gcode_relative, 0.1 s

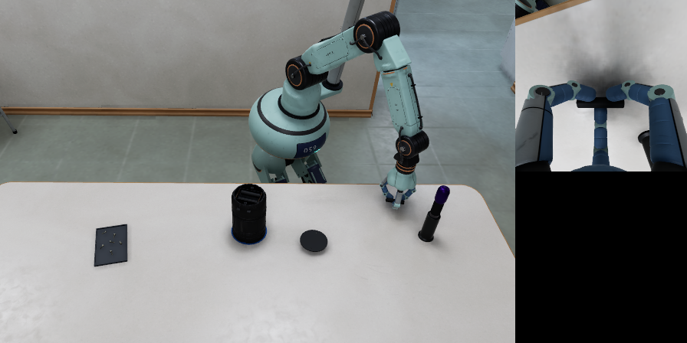R 453 30 14, 0 0 -100, 97 23 0, 17, tips 0 -16 132, 14 8 132, -16 8 133. Base. Camera 1106 -959 1109, -62 41 -66, 54 84 1

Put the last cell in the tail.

G91 G1 X-0.2 Y0.0 Z4.7 A0.0 B0.0 C0.0 S2.9
